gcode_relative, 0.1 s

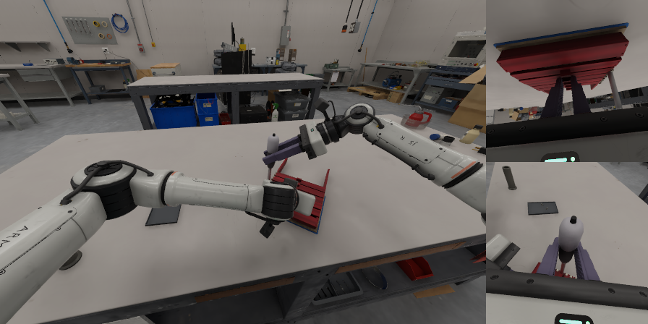R 601 -62 168, 15 82 -55, 98 -17 0, 30. L 548 -150 61, 69 -37 -62, 47 88 0, 17. Base. Camera 157 3 456, 82 3 -57, 4 -100 0

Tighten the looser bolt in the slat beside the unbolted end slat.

T1 G91 G1 X0.0 Y0.0 Z2.1 A0.0 B0.0 C0.0 S19.5
T2 G91 G1 X0.0 Y0.5 Z0.0 A0.0 B0.0 C0.0 S0.0
